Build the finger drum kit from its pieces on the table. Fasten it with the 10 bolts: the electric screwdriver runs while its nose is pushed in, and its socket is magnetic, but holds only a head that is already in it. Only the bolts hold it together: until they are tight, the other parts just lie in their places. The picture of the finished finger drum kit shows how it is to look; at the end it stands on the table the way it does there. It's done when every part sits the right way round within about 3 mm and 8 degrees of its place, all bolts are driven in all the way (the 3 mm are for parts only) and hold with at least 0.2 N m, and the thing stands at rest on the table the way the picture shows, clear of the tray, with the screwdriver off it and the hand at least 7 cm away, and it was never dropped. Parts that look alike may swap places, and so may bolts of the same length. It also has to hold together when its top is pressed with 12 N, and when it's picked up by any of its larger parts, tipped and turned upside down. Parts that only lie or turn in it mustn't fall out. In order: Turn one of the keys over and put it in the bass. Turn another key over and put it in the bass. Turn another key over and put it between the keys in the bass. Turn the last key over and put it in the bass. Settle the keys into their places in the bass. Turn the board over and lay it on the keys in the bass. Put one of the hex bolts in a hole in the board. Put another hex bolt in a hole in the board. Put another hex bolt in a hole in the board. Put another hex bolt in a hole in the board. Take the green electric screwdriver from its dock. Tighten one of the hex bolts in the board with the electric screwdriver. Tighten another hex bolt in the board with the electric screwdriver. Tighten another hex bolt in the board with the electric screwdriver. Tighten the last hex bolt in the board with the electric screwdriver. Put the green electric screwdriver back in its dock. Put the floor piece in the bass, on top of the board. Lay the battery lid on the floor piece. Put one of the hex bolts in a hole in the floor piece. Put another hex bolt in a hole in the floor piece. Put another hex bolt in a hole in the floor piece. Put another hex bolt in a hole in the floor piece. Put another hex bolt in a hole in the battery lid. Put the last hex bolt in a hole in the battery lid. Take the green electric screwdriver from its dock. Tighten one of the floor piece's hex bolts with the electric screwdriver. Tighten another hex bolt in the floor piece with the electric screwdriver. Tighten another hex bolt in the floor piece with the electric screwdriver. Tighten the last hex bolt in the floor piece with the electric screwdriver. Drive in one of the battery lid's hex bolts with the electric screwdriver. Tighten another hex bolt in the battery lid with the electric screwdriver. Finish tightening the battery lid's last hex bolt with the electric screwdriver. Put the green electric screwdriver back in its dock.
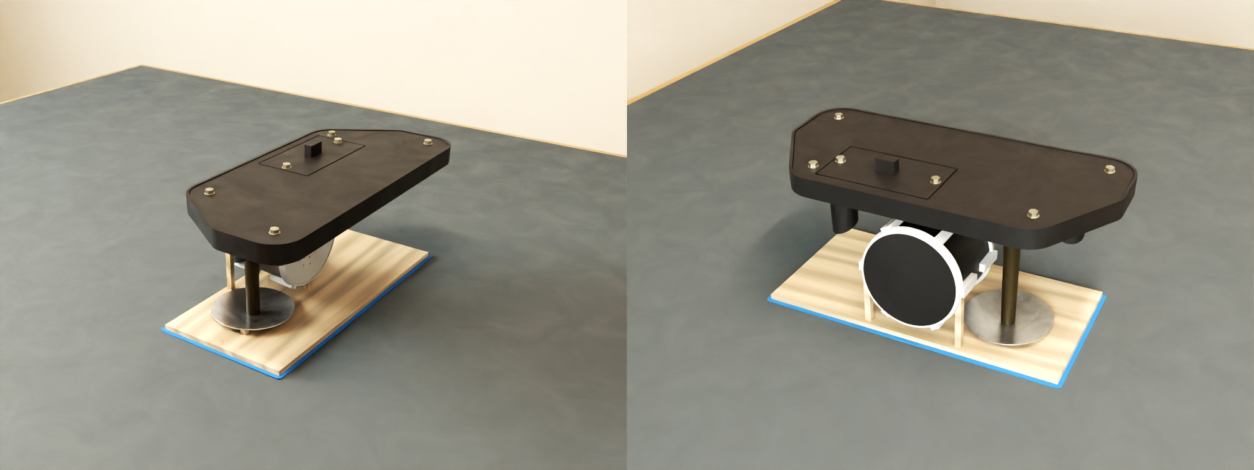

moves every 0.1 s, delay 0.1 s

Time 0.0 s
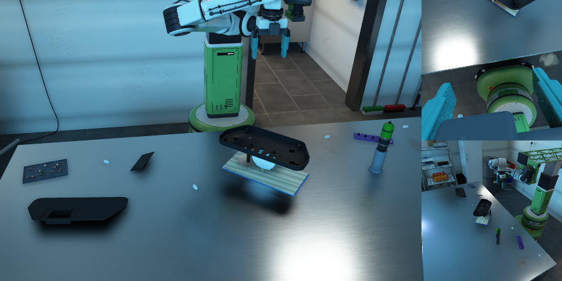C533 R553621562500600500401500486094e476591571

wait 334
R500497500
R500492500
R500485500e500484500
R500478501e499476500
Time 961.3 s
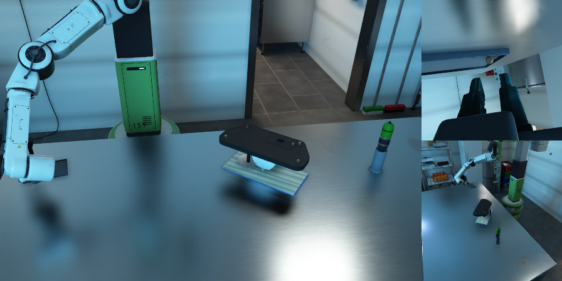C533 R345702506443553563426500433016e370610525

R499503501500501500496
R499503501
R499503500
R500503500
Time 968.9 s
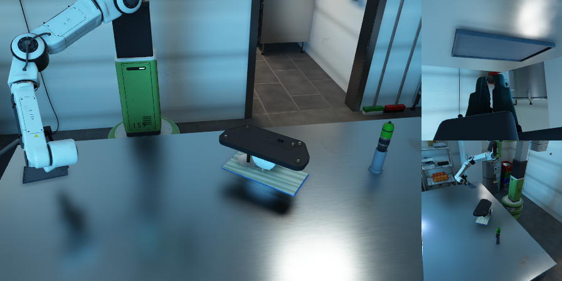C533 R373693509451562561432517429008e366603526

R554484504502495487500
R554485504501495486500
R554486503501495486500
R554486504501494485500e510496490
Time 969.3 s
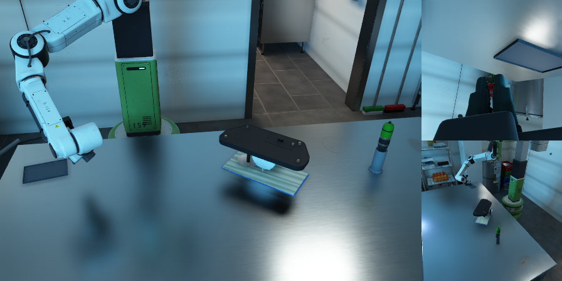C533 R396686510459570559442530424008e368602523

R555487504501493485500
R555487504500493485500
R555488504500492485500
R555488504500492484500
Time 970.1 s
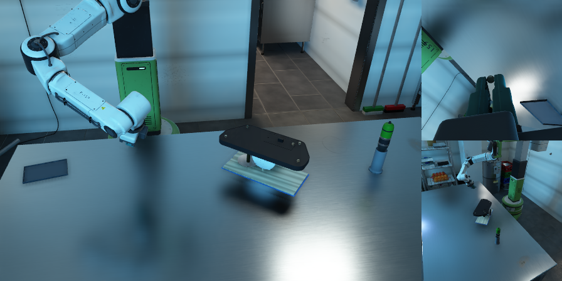C533 R443676514481584550480546414008e381603515

R556490504497490485500
R556490503497490485500
R556490504496490485500e527509490
R555491505496490485500
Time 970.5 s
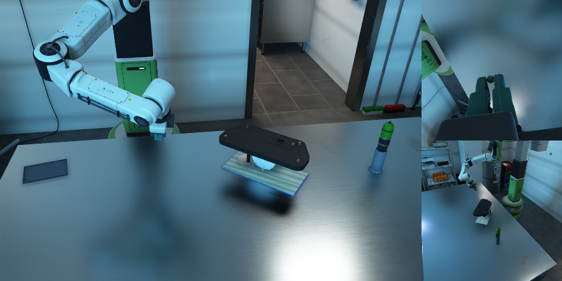C533 R467672515492589544503544410008e392605510

R555492505495490486500
R555492504495490487500
R556492504495490487500
R557493504494490487500
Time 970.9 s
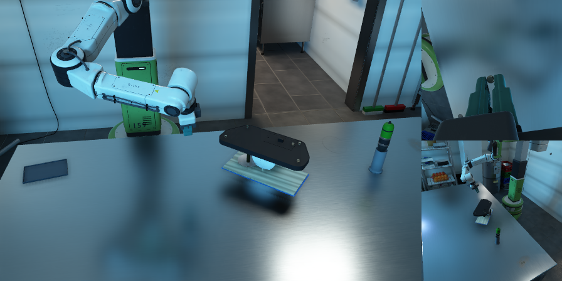C533 R490668517504593537525535410008e406607505

R557493505494490488500
R556494504494490489500
R556495504493491489500e540502498
R556496504493492490500
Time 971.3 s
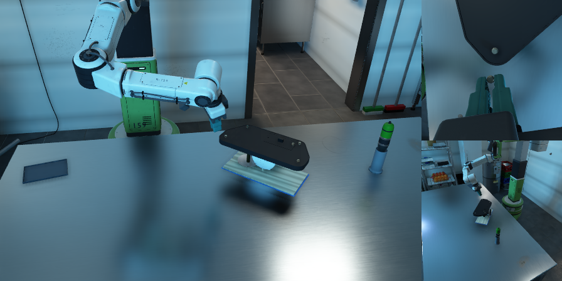C533 R514666519514594530543522412008e423607503

R556498504494492490500
R556499504494492491500
R554500503494493492500
R550501502494494493500
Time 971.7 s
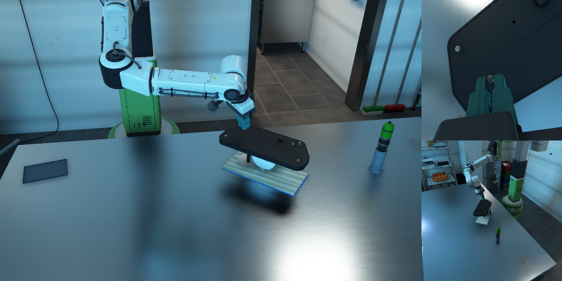C533 R538665521523594525555509417008e442606504

R541504501495495494500
R530508501496496496500
R517511501497498498500
R507512500
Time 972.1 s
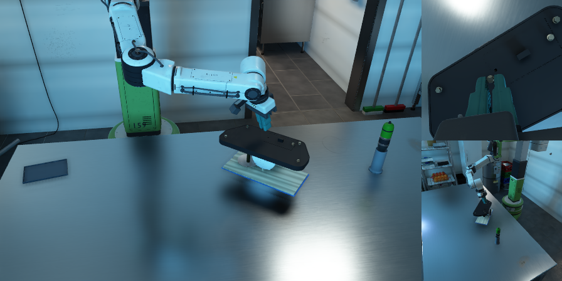C533 R551668522527594521561501420008e453607507

R502509499
hold
hold
hold
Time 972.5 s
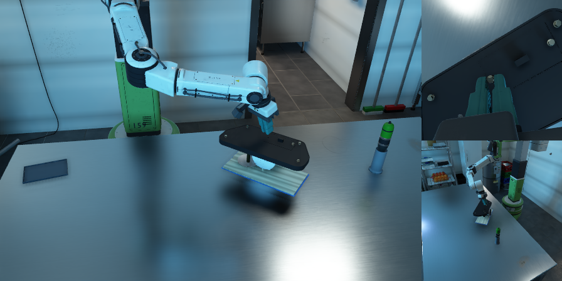C533 R552671522527594521560500420008e454608508

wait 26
R499501500
R499504500
R498507499
R499508499
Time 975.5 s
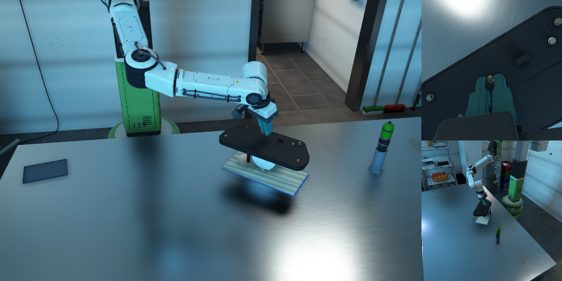C533 R551672522527594521560500420008e453609508

R499507499500500499500
R500506500
R500504500
hold
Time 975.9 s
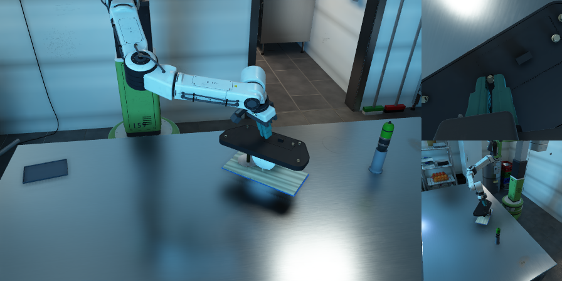C533 R551675521528594521560500420008e453610509

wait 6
R500500500
R500501500
R500502501
R499503501
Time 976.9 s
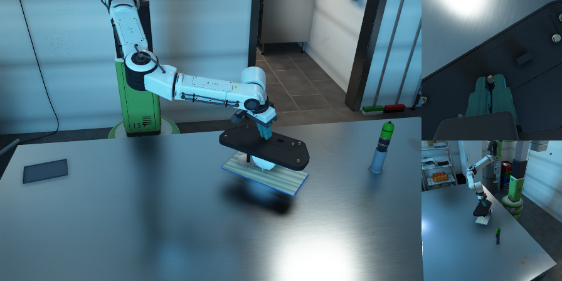C533 R551676521528594521560500420008e453611509

hold
R500501500
hold
hold
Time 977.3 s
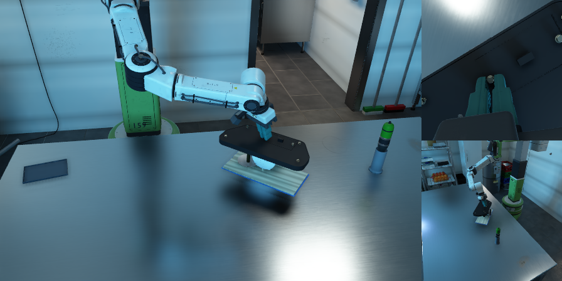C533 R551676521528594521560500420008e453611509

hold
hold
hold
hold
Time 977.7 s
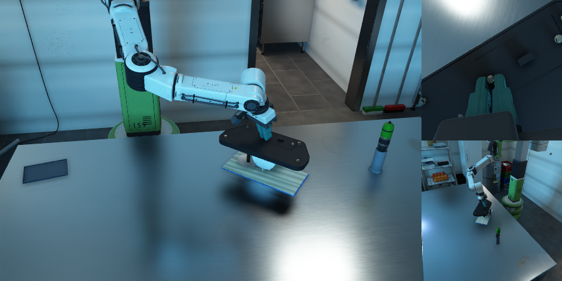C533 R551676521528594521560500420008e453611509

hold
hold
R501500500
R501501500
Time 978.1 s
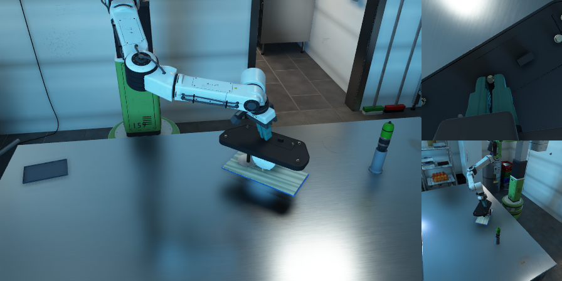C533 R551676521528594521560500420008e453611509

R500501500
hold
hold
hold
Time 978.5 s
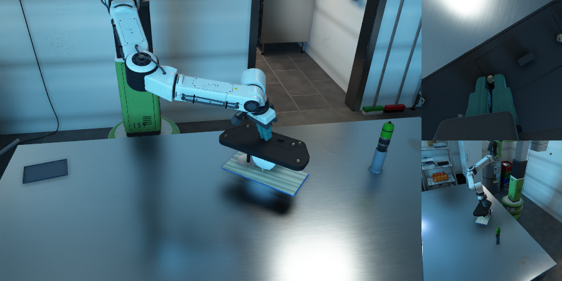C533 R551677521528594521560500420008e453611509

hold
hold
hold
hold
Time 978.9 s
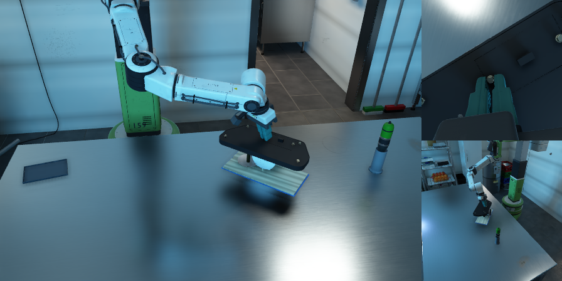C533 R551677521528594521560500420008e453611509

hold
hold
R500500500500500500507
hold
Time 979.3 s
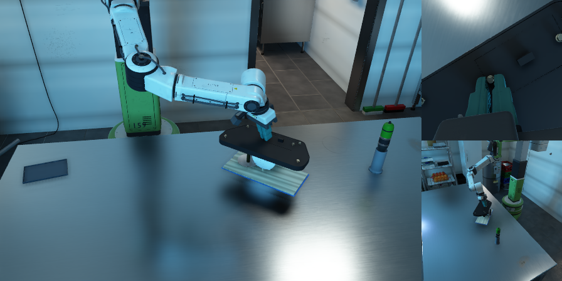C533 R551677521528594521560500420008e453611509

hold
hold
hold
hold
